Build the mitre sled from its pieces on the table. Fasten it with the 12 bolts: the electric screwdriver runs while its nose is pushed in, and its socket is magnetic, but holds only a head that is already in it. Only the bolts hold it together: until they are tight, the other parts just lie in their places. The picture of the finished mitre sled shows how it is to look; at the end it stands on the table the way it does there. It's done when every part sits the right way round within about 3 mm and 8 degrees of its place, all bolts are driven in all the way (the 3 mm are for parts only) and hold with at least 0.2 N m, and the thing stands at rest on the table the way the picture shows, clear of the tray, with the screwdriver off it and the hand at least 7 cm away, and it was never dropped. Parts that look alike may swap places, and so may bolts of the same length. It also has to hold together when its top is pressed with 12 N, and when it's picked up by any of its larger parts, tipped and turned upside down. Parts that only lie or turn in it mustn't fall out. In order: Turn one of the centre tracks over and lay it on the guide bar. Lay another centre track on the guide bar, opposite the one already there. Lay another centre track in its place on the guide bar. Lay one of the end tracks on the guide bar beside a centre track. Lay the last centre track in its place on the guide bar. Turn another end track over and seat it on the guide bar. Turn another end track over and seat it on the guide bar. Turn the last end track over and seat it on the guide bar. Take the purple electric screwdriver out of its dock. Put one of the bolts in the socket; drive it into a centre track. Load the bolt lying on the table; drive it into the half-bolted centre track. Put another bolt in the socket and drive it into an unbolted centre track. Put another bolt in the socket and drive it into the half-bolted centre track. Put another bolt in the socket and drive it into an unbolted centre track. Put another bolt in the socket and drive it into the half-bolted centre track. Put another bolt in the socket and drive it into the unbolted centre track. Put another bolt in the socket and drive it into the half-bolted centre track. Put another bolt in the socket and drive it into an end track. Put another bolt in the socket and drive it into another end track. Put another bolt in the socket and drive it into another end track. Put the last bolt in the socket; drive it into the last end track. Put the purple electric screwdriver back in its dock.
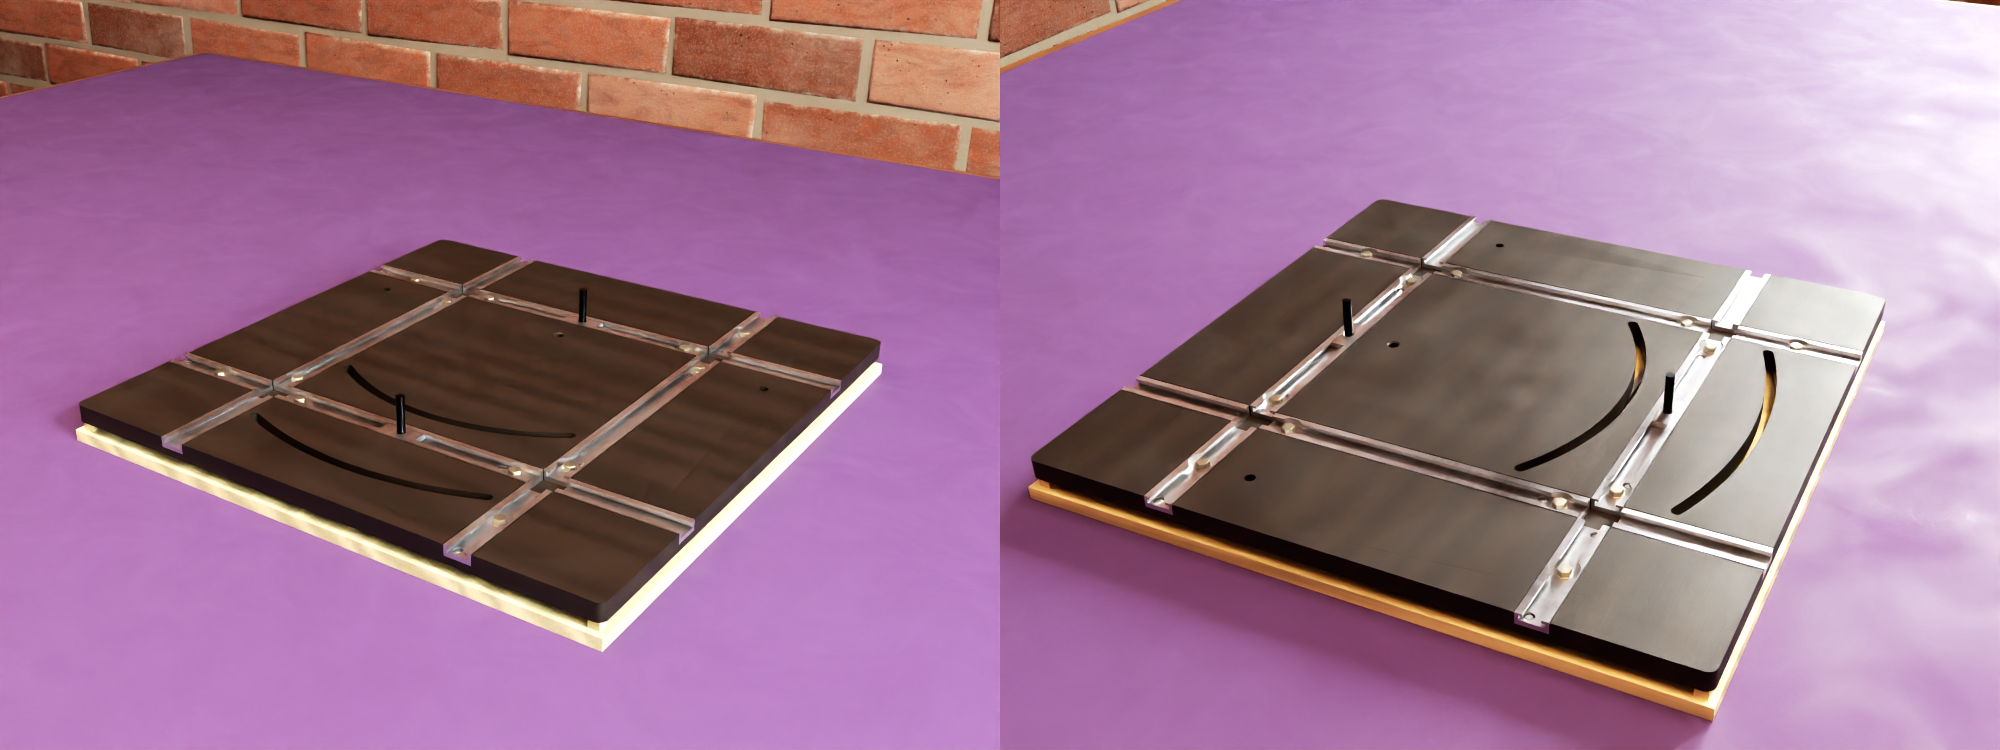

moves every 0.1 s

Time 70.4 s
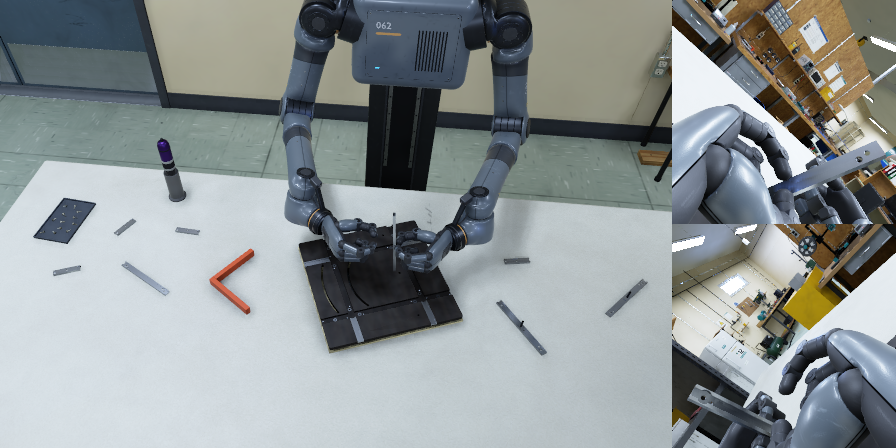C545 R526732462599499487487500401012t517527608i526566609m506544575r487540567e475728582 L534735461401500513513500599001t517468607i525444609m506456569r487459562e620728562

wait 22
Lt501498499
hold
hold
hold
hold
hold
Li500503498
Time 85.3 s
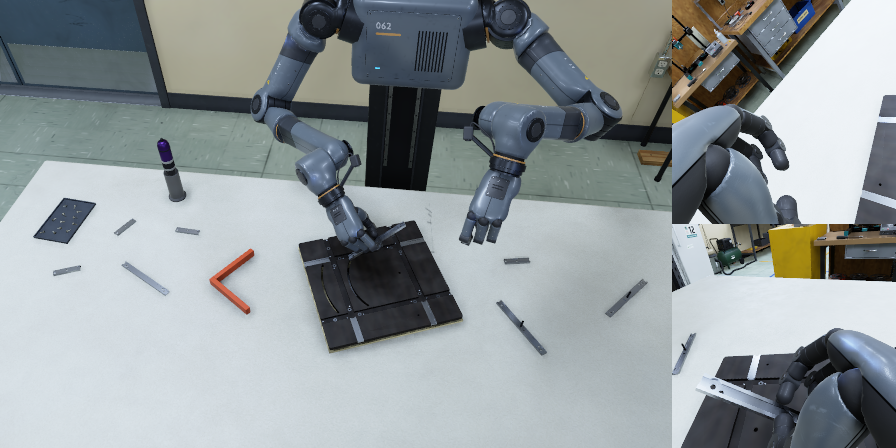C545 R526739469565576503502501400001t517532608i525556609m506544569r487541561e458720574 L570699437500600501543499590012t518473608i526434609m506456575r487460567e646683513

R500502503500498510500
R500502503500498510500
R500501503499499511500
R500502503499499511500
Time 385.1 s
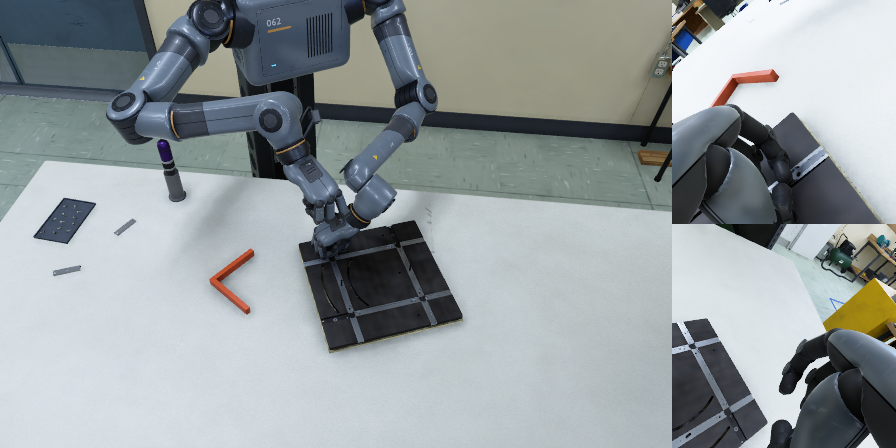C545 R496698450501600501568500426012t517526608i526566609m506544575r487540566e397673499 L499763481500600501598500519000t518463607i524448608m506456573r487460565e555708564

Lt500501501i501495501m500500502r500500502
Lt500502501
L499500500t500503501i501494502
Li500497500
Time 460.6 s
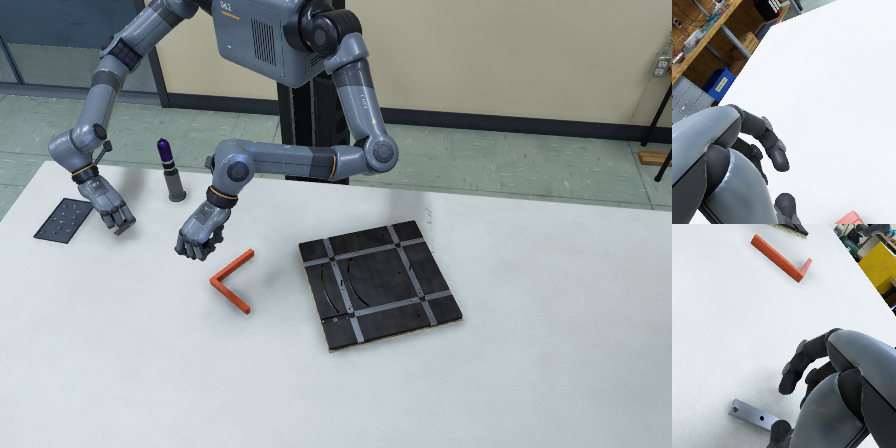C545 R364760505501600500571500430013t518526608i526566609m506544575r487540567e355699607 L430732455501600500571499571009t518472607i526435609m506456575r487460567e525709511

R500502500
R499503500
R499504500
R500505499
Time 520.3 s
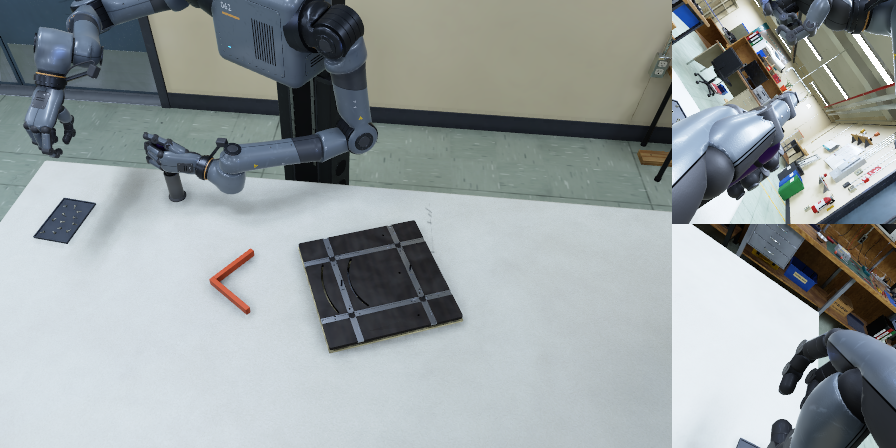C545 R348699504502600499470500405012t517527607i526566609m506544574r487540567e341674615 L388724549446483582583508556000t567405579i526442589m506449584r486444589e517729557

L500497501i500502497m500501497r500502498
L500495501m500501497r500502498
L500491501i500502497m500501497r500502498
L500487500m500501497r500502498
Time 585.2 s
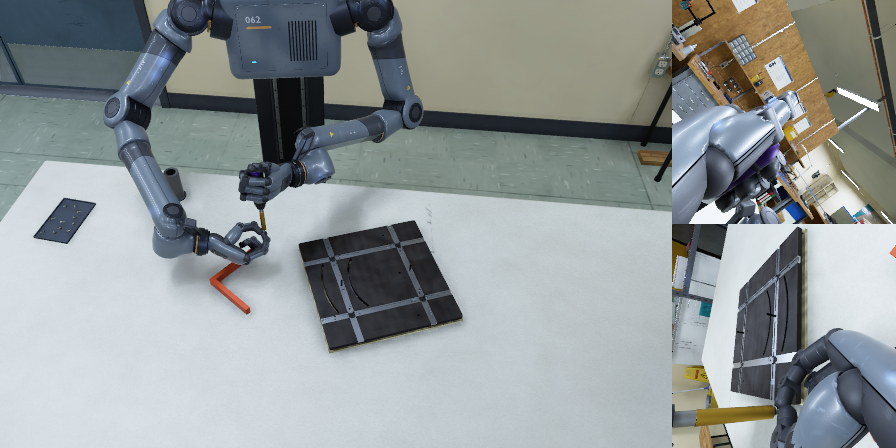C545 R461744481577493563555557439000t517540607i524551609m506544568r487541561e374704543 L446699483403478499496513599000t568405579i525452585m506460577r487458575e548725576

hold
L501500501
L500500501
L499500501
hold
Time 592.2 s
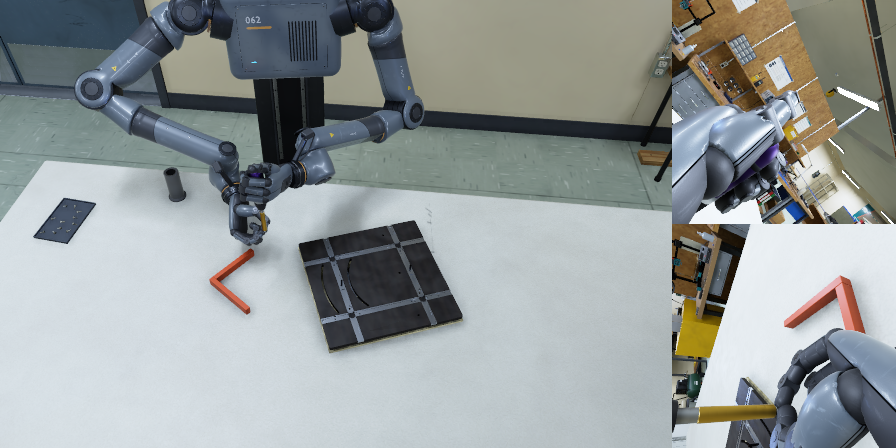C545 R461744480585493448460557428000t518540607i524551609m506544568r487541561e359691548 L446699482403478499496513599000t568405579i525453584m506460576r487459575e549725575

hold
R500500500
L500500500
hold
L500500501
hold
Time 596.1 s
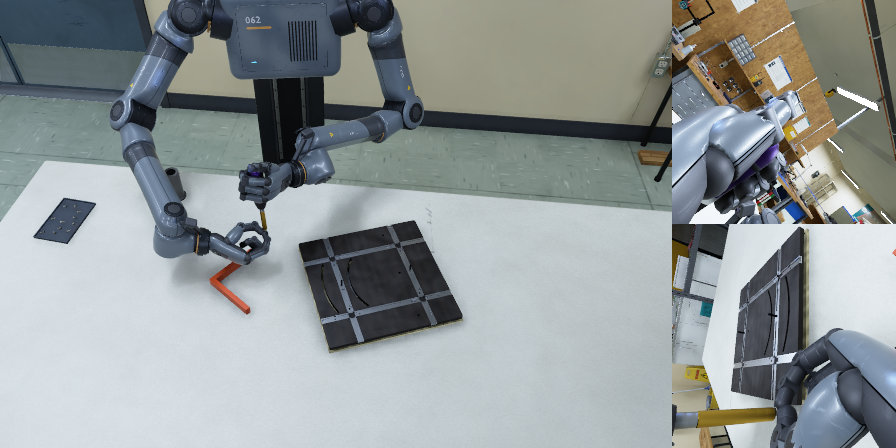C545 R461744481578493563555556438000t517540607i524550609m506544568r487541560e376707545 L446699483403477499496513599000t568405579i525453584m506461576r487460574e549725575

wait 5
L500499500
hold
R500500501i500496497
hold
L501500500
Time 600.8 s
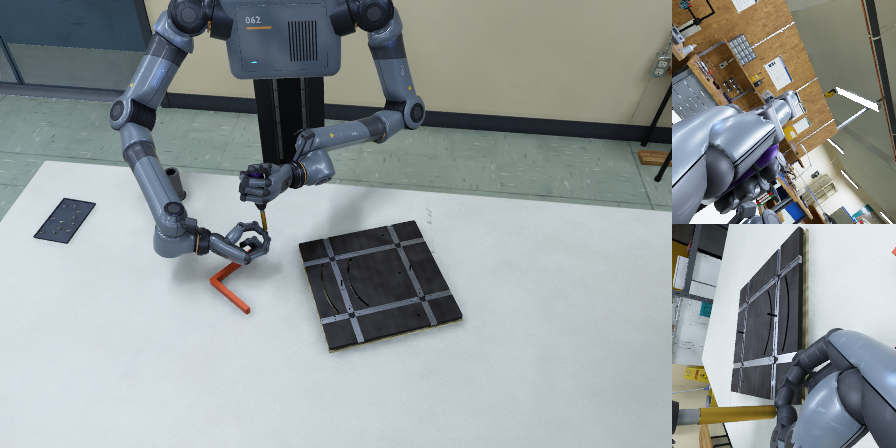C545 R461744482578493563555556438000t517540607i524551609m506544568r487541560e375707546 L446699482403477499496513599000t568405579i525453584m506461576r487460574e549724575

R500500500t500499500i500501500
hold
Rt500498500i500502500
Rt500497500i500503500
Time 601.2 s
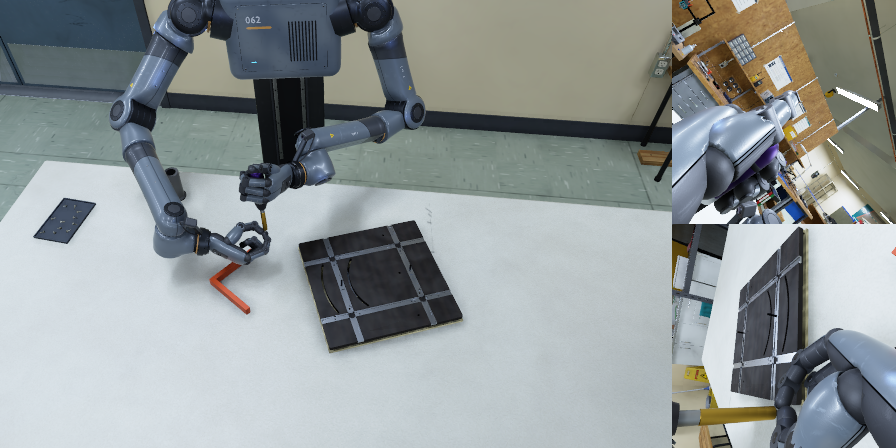C545 R461744481578493563555556438000t517539608i524552609m506544568r487541560e375707546 L446699482403477499496513599000t568405579i525453584m506461576r487460574e550724575

Rt500495500i500505500
Rt500492501i501508500m500500503r500499503
Rt500495500m500500505r500499505
Rt500498500i500504500m500500505r500499505
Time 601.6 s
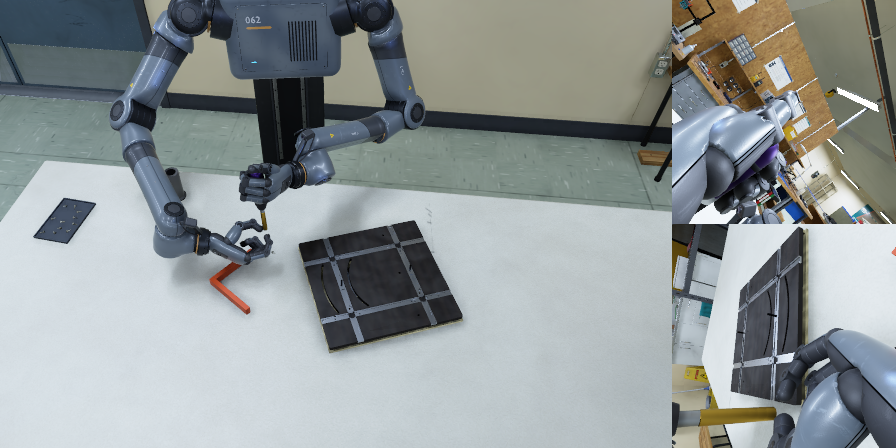C545 R461744481578493563555556438003t517532608i525560609m506544571r487540563e375707546 L446699482403477499496513599000t568405579i525453584m506461576r487460574e549724575

Rm500500504r500500504
L501498500
L501496500
Rr500500501 L500494501
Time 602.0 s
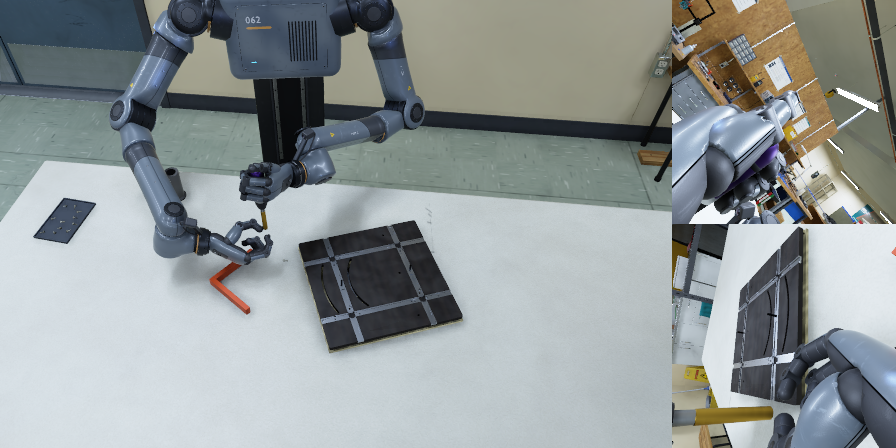C545 R461744481578493563555556438003t517532608i525560609m506544574r487540566e375707546 L446698482403477499496513599000t568405579i525453584m506461576r487460574e549724575

L500493501
L500493501
L500494501m500499496
hold
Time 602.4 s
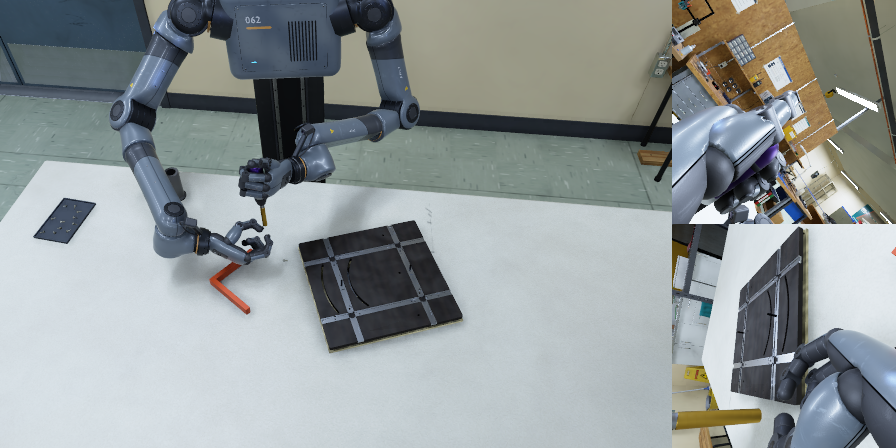C545 R461744481578493563555556438003t517532608i525560609m506544574r487540567e375707546 L446696483403477499496513599000t568405579i525453584m506461575r487460574e546726577

L500498500
hold
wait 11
L501499500
L501498500
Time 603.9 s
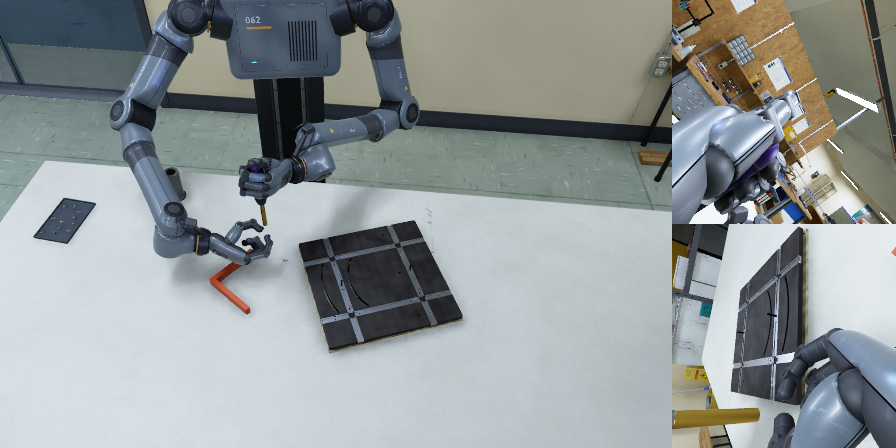C545 R461744481578493563555556438003t517532608i525560609m506544574r487540567e375707546 L447695482403477499496513599000t568405579i525453584m506461575r487460574e546726577

L501496500e502499498
L501494501
L506494502
L514495503500498499500
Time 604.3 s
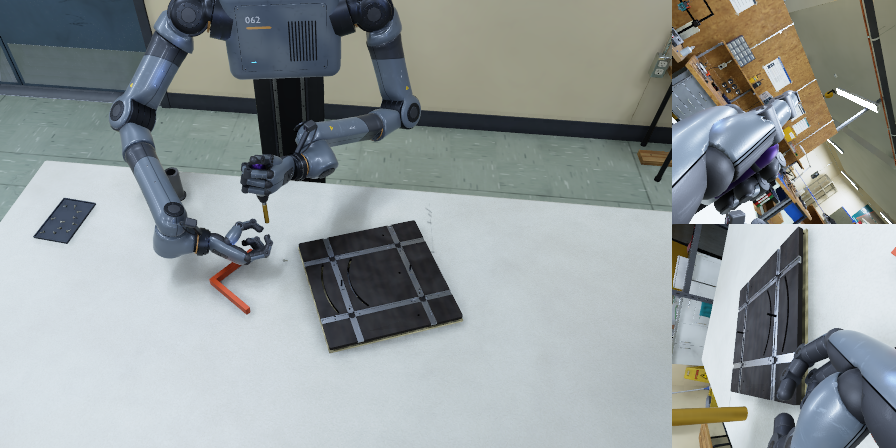C545 R461744481578493563555556438003t517532608i525560609m506544574r487540567e375707546 L449693483403477499496513599000t568405579i525453584m506461575r487460574e547726577

L524497504500497499500
L532497504499496500500
L540499505499496500500
L546502506500495500500
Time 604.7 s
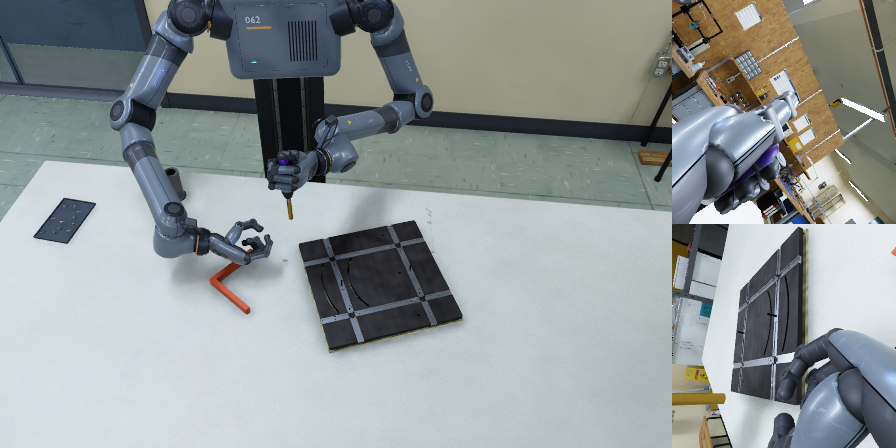C545 R461744481578493563555556438003t517532608i525560609m506544574r487540567e375707546 L464693484403478493489514598000t568405579i525453584m506461575r487460574e556723584

L547502507500494500500
L546501507500494500500
L546502506499494500500e538471516
L546503505499493500500
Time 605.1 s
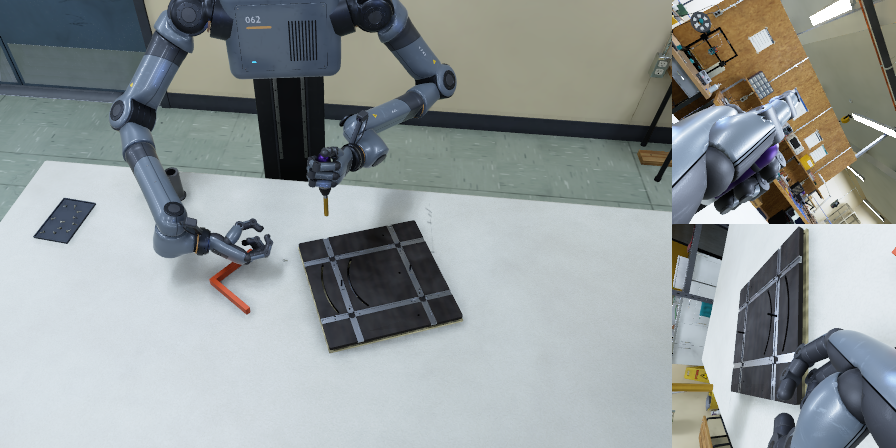C545 R461744482578493563555556438003t517532608i525560609m506544574r487540567e375707546 L485694487404478483480514597000t568405579i525453584m506461575r487460574e572713593

R500500500 L548503505500492500500
L550503507500491500500
L549502508499491500500
L548501508499490500500
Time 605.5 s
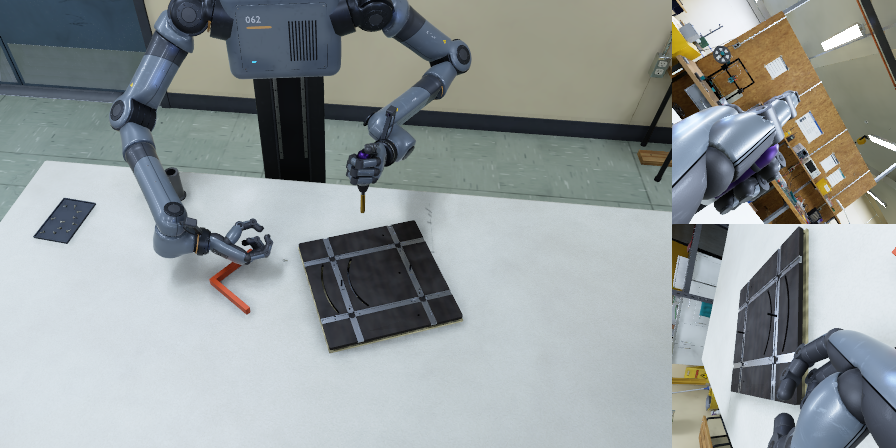C545 R461744482578493563555556438003t517532608i525560609m506544574r487540567e376707546 L507695489407478470467514593000t568405579i525453584m506461575r487460574e582701603

L547501507500489500500
L544502506500490500500e505482523
L537502505500491500500
L530501504500493500500
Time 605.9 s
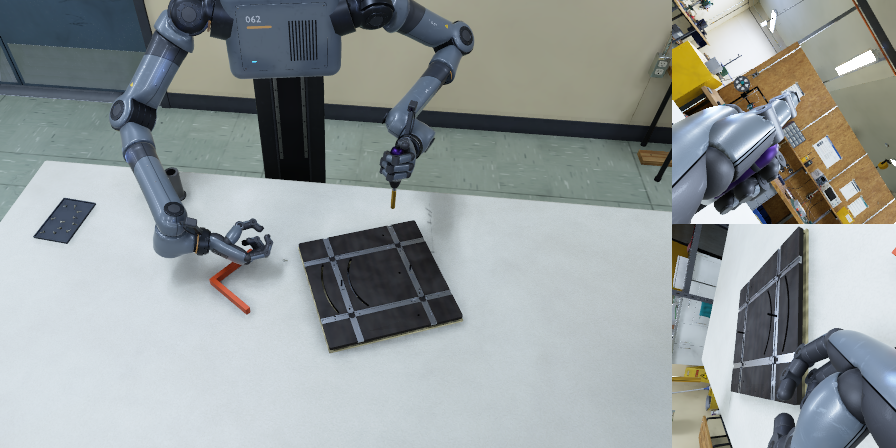C545 R461744482578493563555556438003t517532608i525560609m506544574r487540567e376707546 L525696491412478457454514588000t568405579i525453584m506461575r487460574e584694614

L522501503499495500500
L514501502499496500500
L507501501500498500500
L502500500
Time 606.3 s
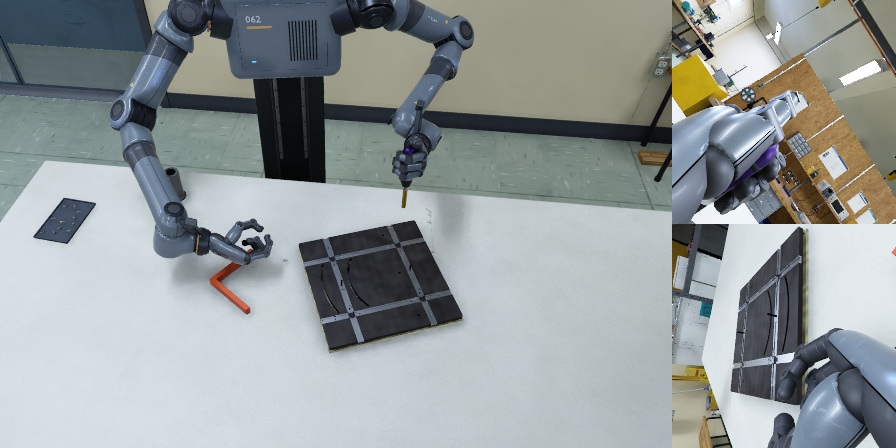C545 R461744482578493563555556438003t517532608i525560609m506544574r487540567e376707546 L530697492414477454450514586000t568405579i525453584m506461575r487460574e584692617

hold
hold
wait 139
R498500499
R496500497
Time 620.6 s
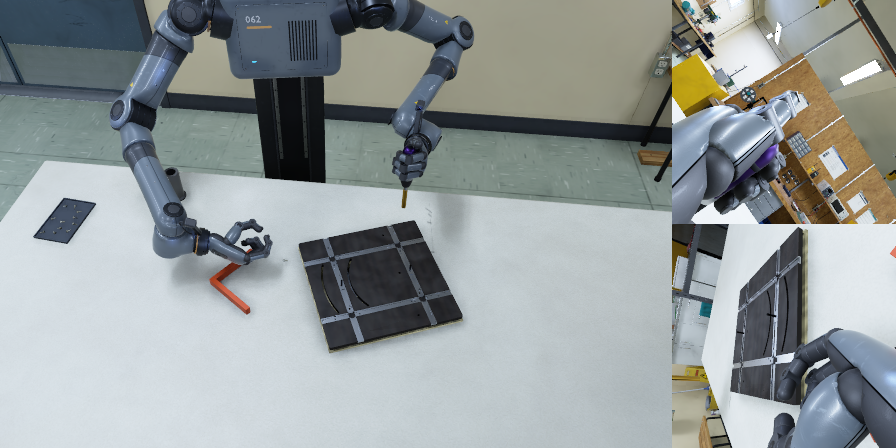C545 R461744481578493563555556438003t517532608i525560609m506544574r487540567e376707545 L530696491414477454450514586000t568405579i525453584m506461575r487460574e584692617

R495501495499498501500
R494502493498496502500
R495503492496492505500
R497503492493488507500
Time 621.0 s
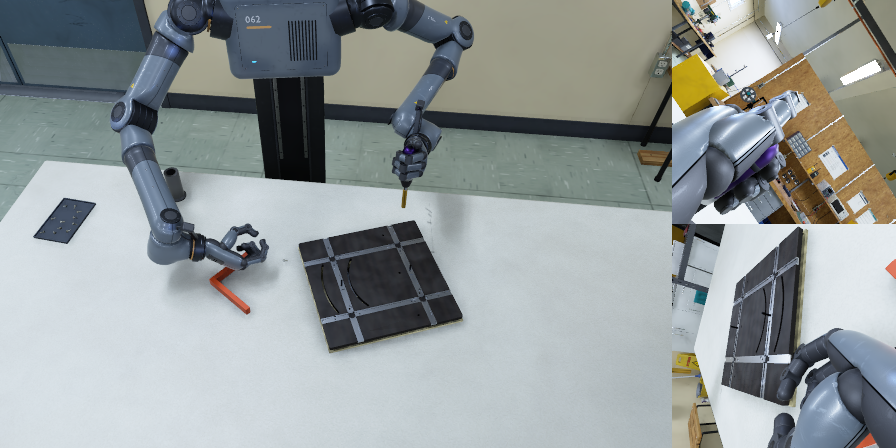C545 R458746478572500570557557441003t517532608i525560609m506544574r487540567e378705541 L530696491414477454450514586000t568405579i525453584m506461575r487460574e584692617

R500502493490484509500
R504502495487480510500
R508501496485478510500
R509501497484478509500
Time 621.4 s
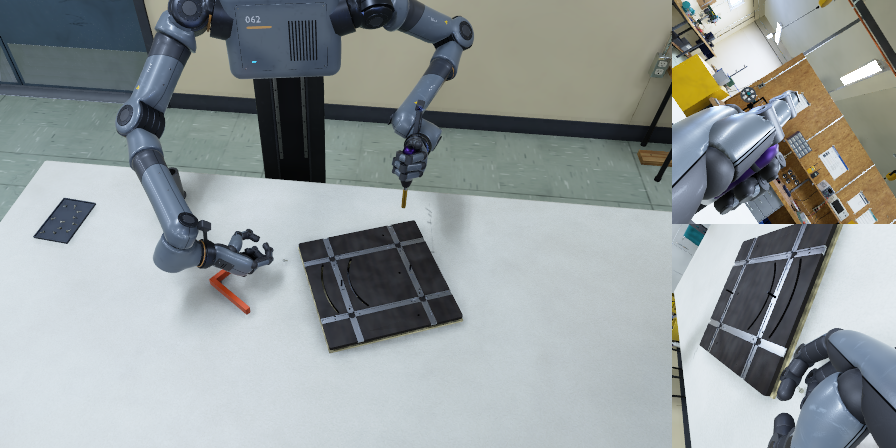C545 R459747477546524585566554449003t517533608i525560609m506544574r487540567e386700529 L530697491414477454450514586000t568405579i525453584m506461575r487460574e584692617

R509501498483478507500
R508502499483478506500
R508502499482478505500
R508502500482477503500
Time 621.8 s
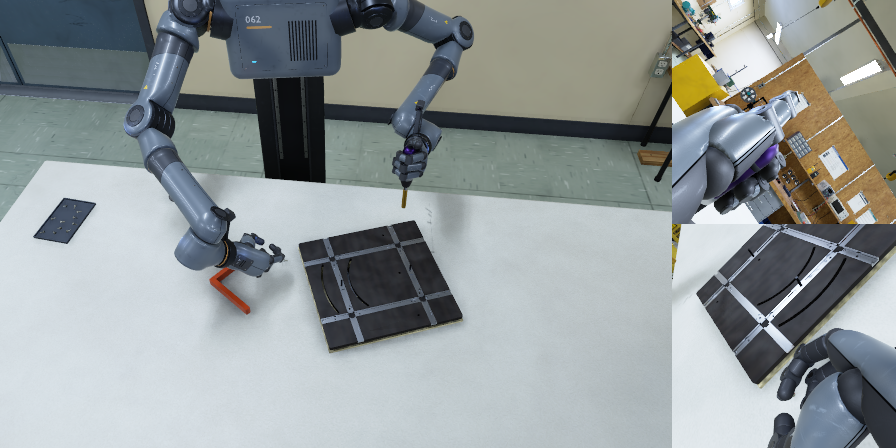C545 R462749476514550585578548459003t517533608i525560609m506544574r487540567e394695522 L530697491414477454450514586000t568405579i525453584m506461575r487460574e584692617

R508502501482477501500
R508502501482477500500
R508502501484476498500e508493493
R508501502486476497500
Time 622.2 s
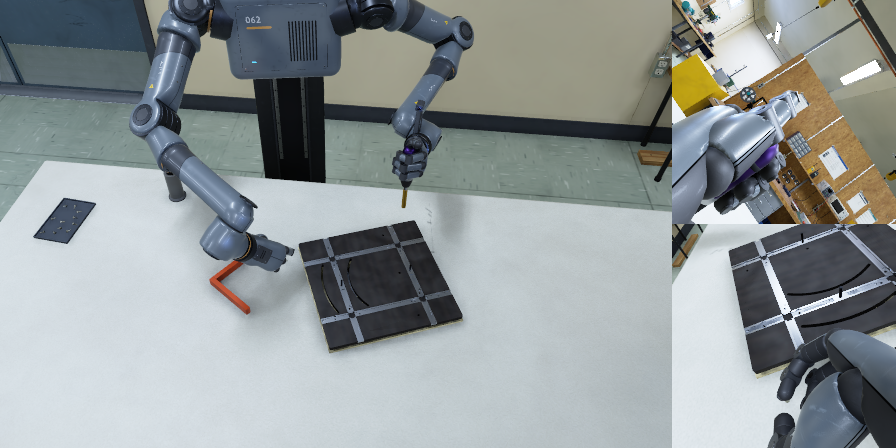C545 R464751476486570570590539479003t517533608i525560609m506544574r487540567e399692518 L530697491414477454450514586000t568405579i525453584m506461575r487460574e584692617

R506501501487475496500
R505502501488474495500
R505502502489474494500
R504502503491474494500
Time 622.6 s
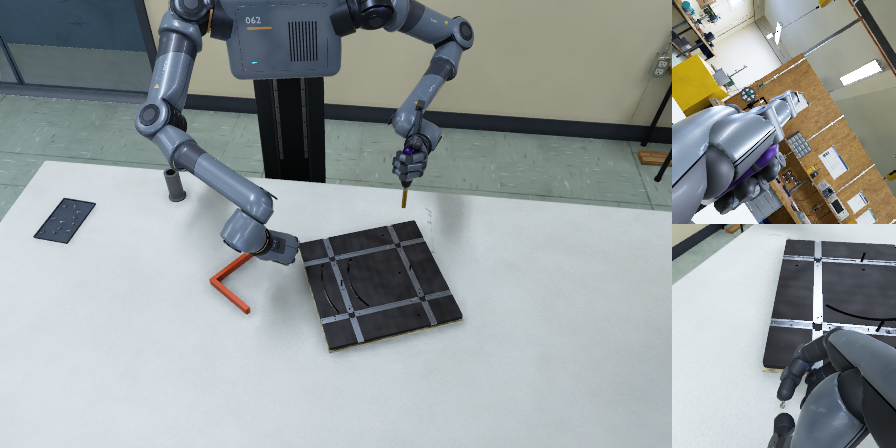C545 R466753476469583547595530510003t517533608i525560609m506544574r487540567e403691517 L530697491414477454450514586000t568405579i525453584m506461575r487460574e584692617

R504502502491473493500
R504501502492474492500
R504501502493474491500
R503502501494473490500
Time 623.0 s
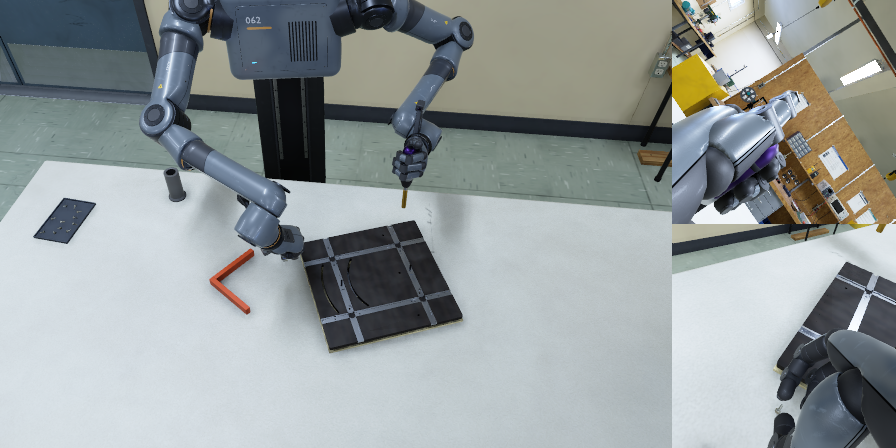C545 R468754476466591523587521544003t517533608i525560609m506544574r487540567e406691516 L530697491414477454450514586000t568405579i525453584m506461575r487460574e584692617

R502502501495473489500
R502502501496474489500e503497498
R502502502497474489500
R501502501498474489500
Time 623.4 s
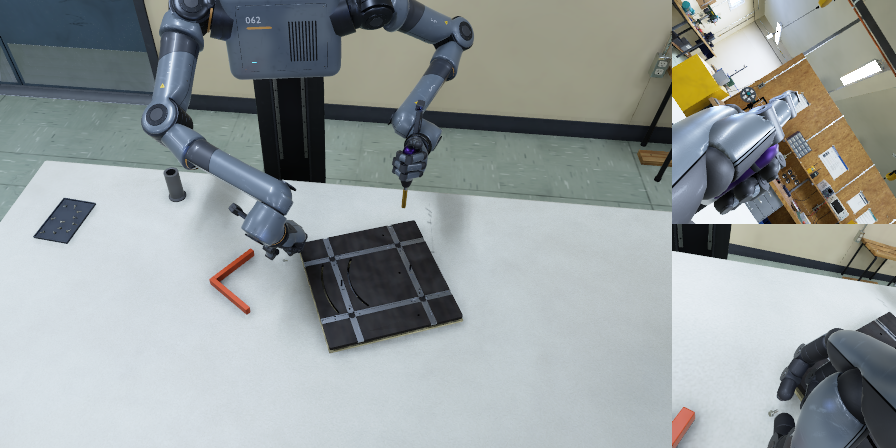C545 R469755476478598504562511578003t517533608i525560609m506544574r487540567e408690515 L530697491414477454450514586000t568405579i525453584m506461575r487460574e584692617

R501503500500473489500
R501503499501473488500
R502503499502474489500
R502504499503475489500
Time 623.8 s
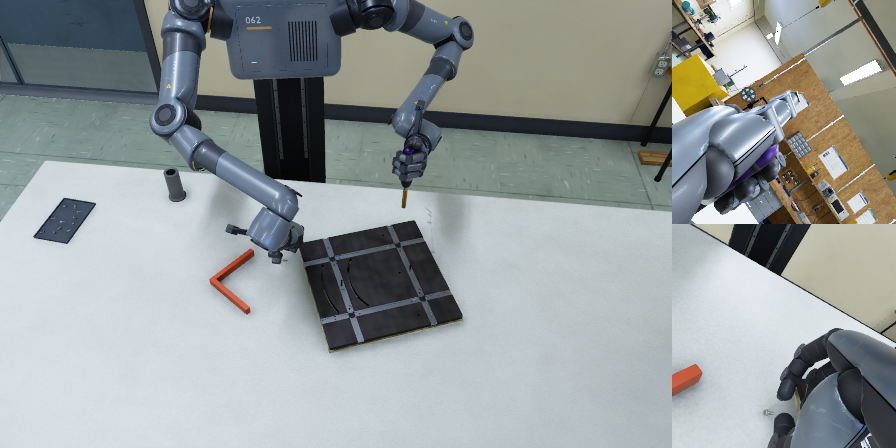C545 R470757475493600501532501595003t517533608i525560609m506544574r487540567e412689515 L530696491414477454450514586000t568405579i525453584m506461575r487460574e584692617

R501506499503478491500
R500509499503482493500
R501511500502486495500
R501512500501491497500
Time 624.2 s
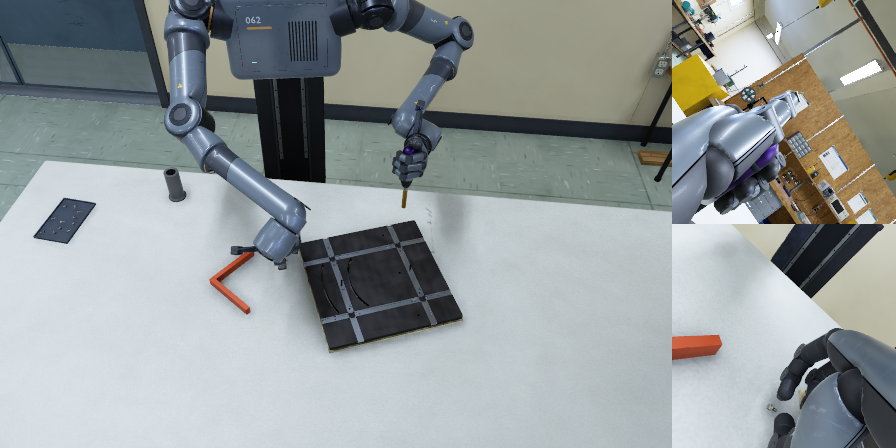C545 R471761475503600504507496600003t517533608i525560609m506544574r487540567e420689515 L530697491414477454450514586000t568405579i525453584m506461575r487460574e584692617

R500509500
R500507500500499500500
hold
R500501500
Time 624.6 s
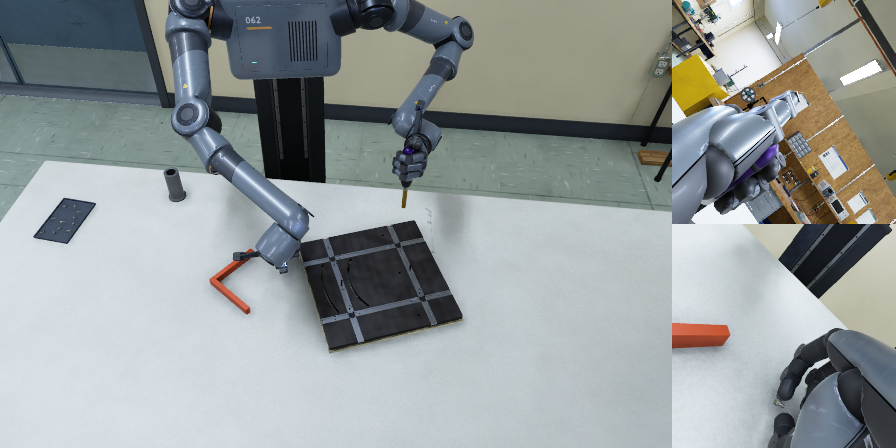C545 R471764475503600505505495600003t517533608i525560609m506544574r487540567e424689515 L530697491414477454450514586000t568405579i525453584m506461575r487460574e584692617

hold
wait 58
R500501502
R501501503
R502502504500499500500e498497499
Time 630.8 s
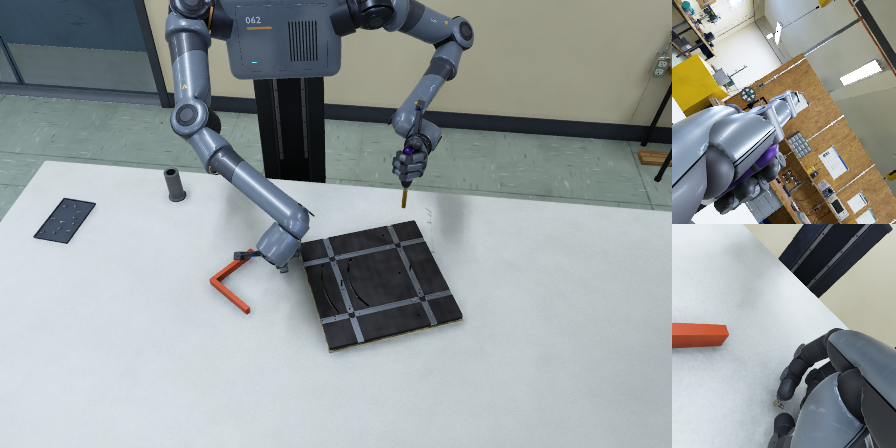C545 R471764476503600505505495600003t517533608i525560609m506544574r487540567e423689515 L530697491414477454450514586000t568405579i525453584m506461575r487460574e584692617

R502502505
R502501505500499500500
R501502505e497498499
R501502504500499499500
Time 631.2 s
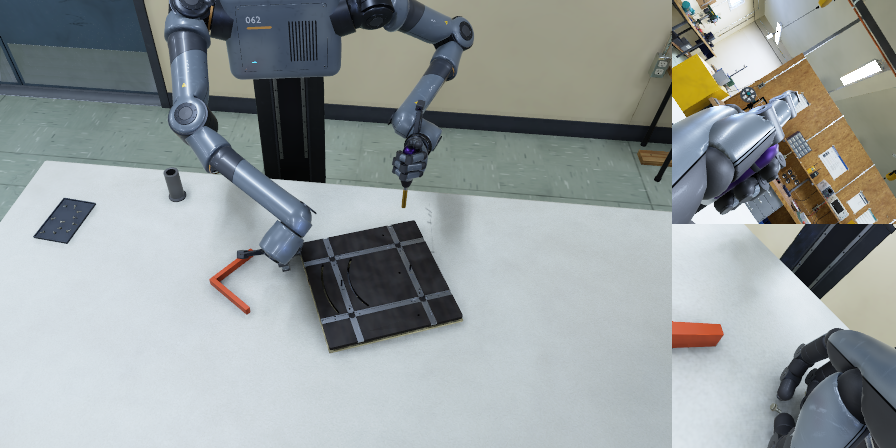C545 R472765478503600505503495600003t517533608i525560609m506544574r487540567e422688515 L530696491414477454450514586000t568405579i525453584m506461575r487460574e584692617

R501503503
R500504502
R500505501
R500505501
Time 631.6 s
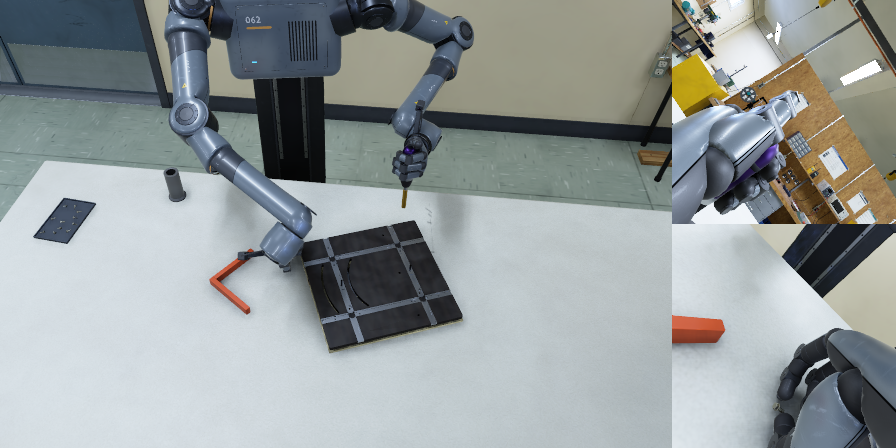C545 R472767478504600505503495600003t517533608i525560609m506544574r487540567e422689515 L530697491414477454450514586000t568405579i525453584m506461575r487460574e584692617

R500505501
R500500500
hold
hold
hold
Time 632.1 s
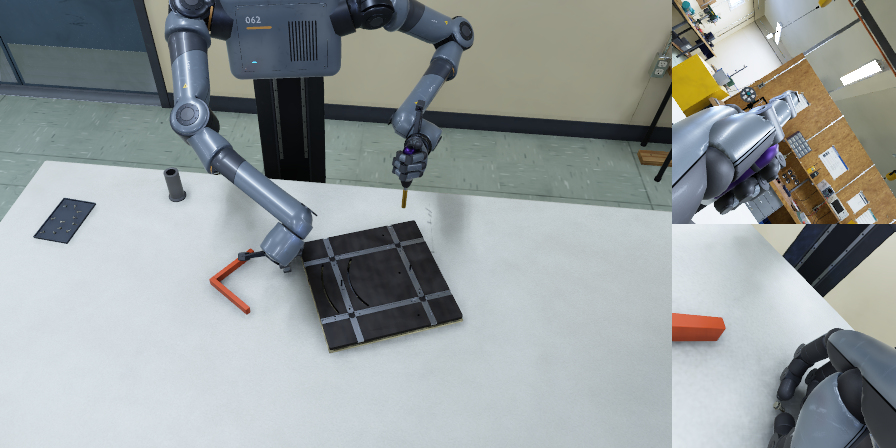C545 R473767478504600505503495600003t517533607i525560609m506544574r487540567e423689515 L530697491414477454450514586000t568405579i525453584m506461575r487460574e584692617

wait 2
Ri500499500
Rt500505500i499495500
hold
Ri499495500
Rt500503500i499495500
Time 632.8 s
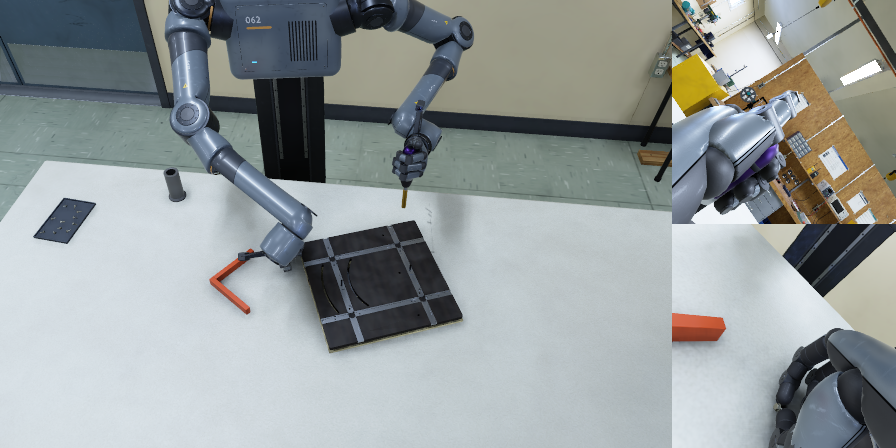C545 R472767478504600505503495600000t517537607i525555609m506544574r487540567e423689515 L530697491414477454450514586000t568405579i525453584m506461575r487460574e584692617

Rt500503500i500495500
Rt500503500
Rt500504500i500499500
Rt501501499i500498498
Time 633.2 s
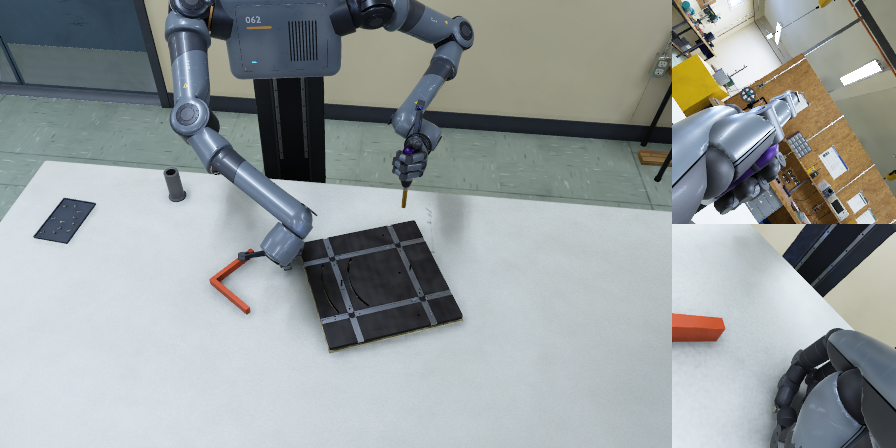C545 R473767478504600505503495600000t517539608i524552610m506544574r487540567e423689515 L530696491414477454450514586000t568405579i525453584m506461575r487460574e584692617

Rt501502498i500496497m500500498r500500498
Rm500500497r500500497
Rt501503499i500495498
Rm500500497r500500497
